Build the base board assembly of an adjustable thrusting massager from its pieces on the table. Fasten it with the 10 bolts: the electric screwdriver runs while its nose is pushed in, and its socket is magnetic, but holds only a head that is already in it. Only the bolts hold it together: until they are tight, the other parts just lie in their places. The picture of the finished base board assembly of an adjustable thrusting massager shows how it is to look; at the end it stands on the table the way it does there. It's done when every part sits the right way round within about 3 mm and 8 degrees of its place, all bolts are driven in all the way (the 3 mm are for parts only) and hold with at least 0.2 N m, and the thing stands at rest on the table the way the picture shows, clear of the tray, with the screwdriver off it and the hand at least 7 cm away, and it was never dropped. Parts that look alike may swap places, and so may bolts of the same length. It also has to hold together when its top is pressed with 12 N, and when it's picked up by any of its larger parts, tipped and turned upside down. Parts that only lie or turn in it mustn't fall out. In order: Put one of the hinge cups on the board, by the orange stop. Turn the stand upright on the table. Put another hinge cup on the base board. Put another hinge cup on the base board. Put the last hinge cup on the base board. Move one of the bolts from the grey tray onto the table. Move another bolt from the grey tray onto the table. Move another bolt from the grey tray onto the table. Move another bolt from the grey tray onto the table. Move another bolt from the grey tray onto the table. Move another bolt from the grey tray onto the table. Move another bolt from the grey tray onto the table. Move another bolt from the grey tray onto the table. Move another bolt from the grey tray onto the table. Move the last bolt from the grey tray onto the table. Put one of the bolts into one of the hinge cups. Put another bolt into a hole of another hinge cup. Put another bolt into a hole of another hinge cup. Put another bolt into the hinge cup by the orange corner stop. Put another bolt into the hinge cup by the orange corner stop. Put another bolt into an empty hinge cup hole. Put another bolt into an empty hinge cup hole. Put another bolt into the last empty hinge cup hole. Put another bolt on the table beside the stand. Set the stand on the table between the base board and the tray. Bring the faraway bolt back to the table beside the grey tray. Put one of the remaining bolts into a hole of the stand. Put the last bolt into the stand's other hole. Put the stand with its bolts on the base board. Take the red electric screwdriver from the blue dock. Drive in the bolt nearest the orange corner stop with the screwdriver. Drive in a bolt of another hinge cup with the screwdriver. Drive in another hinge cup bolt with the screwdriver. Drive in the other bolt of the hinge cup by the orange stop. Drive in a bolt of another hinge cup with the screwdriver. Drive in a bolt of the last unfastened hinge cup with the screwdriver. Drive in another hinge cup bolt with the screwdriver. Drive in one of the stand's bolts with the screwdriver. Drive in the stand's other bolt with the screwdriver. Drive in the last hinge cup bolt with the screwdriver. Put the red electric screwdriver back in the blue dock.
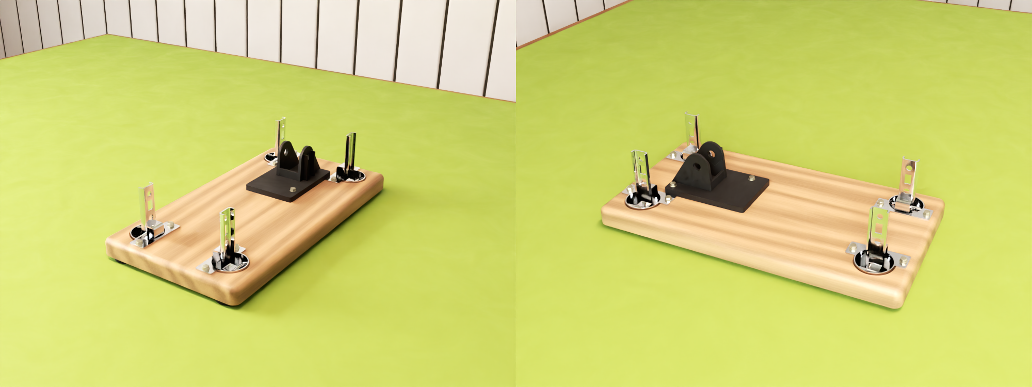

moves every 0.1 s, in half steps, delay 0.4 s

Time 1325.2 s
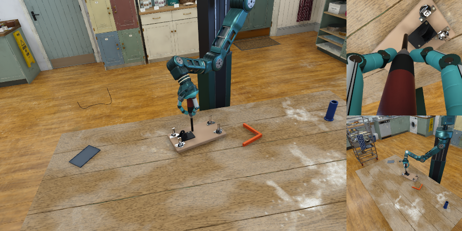C534 R514660497504600496438506579023t500479652i516509650m482510651e549622554

R601492515501488498500
R600492514501490498500
R600490514500490500500
R600488514500488500500
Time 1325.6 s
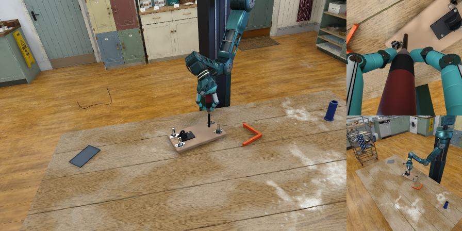C534 R536658501503600496432505573023t500479652i516509650m482510651e562631559

R601490515501488498500
R603494515501488498500
R605494516499488498500
R605492516500488500500
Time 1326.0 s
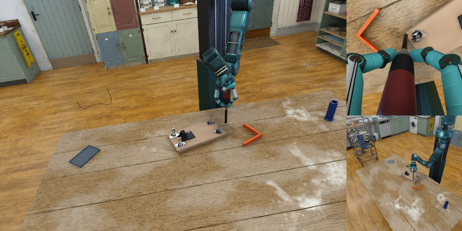C534 R559656504503600496426505567023t500479652i516509650m482510651e574636564

R605490516500490500500
R605490514499490498500
R603494515499488498500
R601494515499488498500
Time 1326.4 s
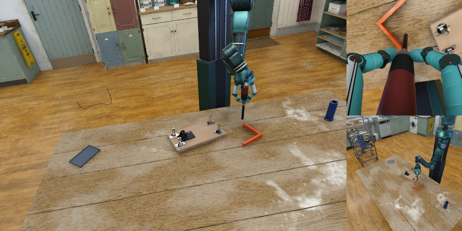C534 R581655508504600497420505560023t500479652i516509650m482510651e583639568

R602494519501488498500
R602492519499490498500
R605492516499490498500
R607492514499488498500
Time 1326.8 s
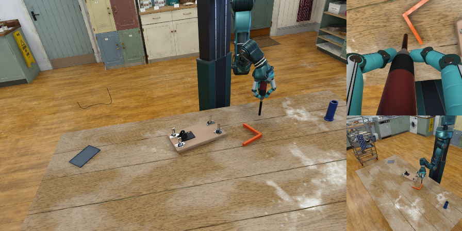C534 R604653511503600497415504553023t500479652i516509650m482510651e590640571

R604494512499488498500
R602496511500490500500
R603496515500490500500
R602494519499488498500
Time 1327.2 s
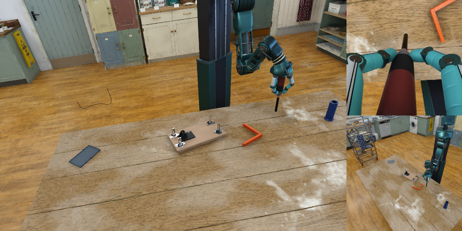C534 R627652515504600498411504546023t500479652i516509650m482510651e596640571

R604492519499488498500
R604494519501488498500
R603496517501488498500
R600494514499490498500
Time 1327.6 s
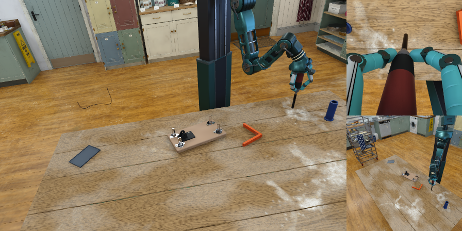C534 R650652518503600498408504538023t500479652i516509650m482510651e605638568

R600492514499490498500
R600494514499488498500
R590496514499490498500
R578498516499492498500
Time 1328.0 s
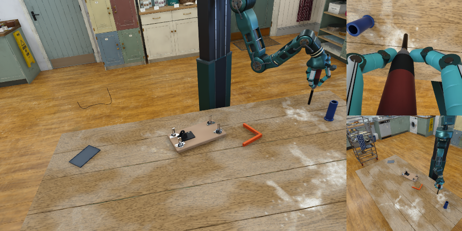C534 R672651522504600499405504530023t500479652i516509650m482510651e617634565

R564502510499492498500
R550502506499494498500
R530502503
R515500500
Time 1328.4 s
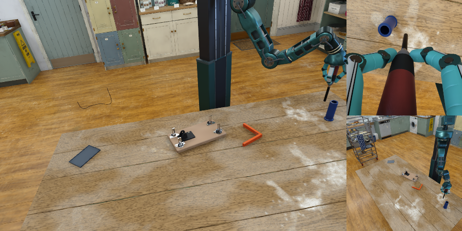C534 R694650525504600500403504522023t500479652i516509650m482510651e629628562

R504500501
hold
R498498501
hold
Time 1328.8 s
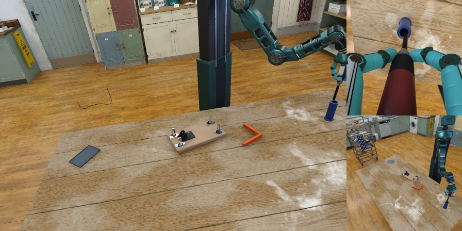C534 R705651527504600500402504518023t500479652i516509650m482510651e636624562

hold
hold
hold
hold
hold
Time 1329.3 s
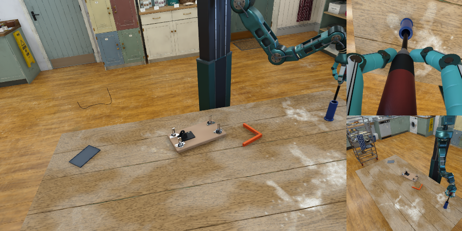C534 R706651527505600499402505518023t500479652i516509650m482510651e636624562

hold
R500498500
hold
R500508500
R502520499
R500532500
R500542500
R500550500
R499554498
R499554498
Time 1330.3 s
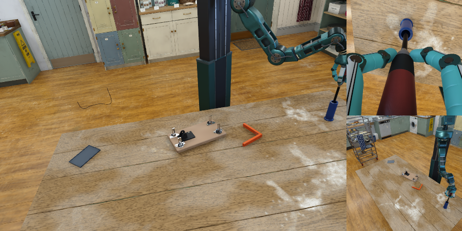C534 R706654527505600500402505518023t500479652i516509650m482510651e635625563

R498556499
R498556501
R501552502
R501536502
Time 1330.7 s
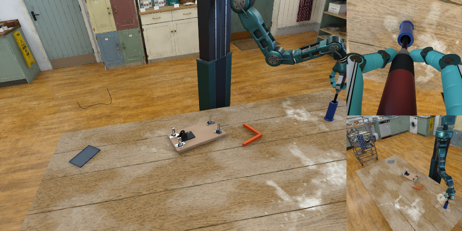C534 R706665527504600500402504518023t500479652i516509650m482510651e633627564

R499520502
R498512501
R498510501
R500506500
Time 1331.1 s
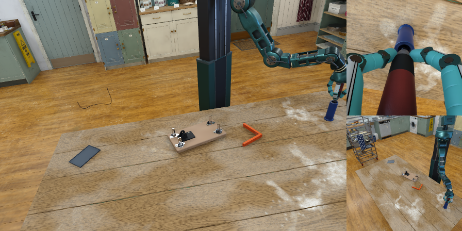C534 R706677527504600500402504518023t500479652i516509650m482510651e631629565

hold
hold
hold
hold
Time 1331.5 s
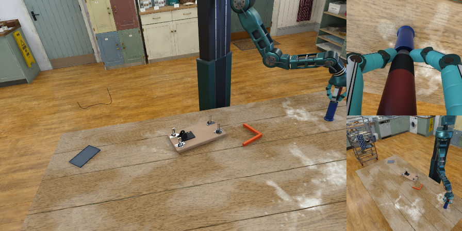C534 R706681527505600500402505518023t500479652i516509650m482510651e630629566

hold
Rt500511495i487492493m515492493
Rt500501500i499500500m501500500
Rt500499500i501500500m499500500
Rt500499500i501501500m499501500
Rt500498499i501501499m499501499
Rt500498499i502501499m498501499
Rt500491500i509505501m492505500
R500502500t500488500i514508501m489506500
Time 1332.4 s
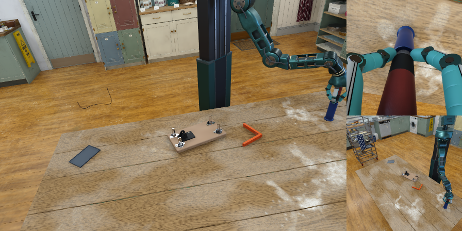C534 R706681527505600499402505518027t500477652i518510651m481511652e630629566

Rt500491501i511506502m491505501
hold
hold
hold
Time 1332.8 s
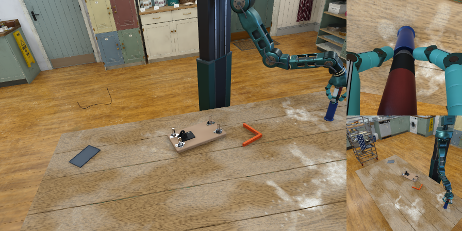C534 R706681527505600499402505518039t500471652i523513651m476514652e630629566

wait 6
R500498500
R500488500
R500474500
R500454500
R500442500
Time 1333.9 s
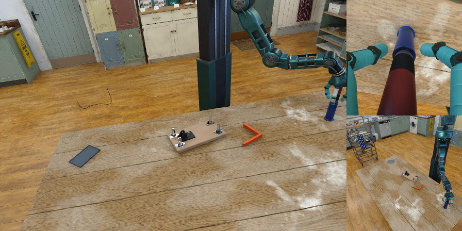C534 R706681527505600499402505518055t500464653i531518653m469518652e630629566

R500436500t500499500
R499434498
R501432498
R502434499
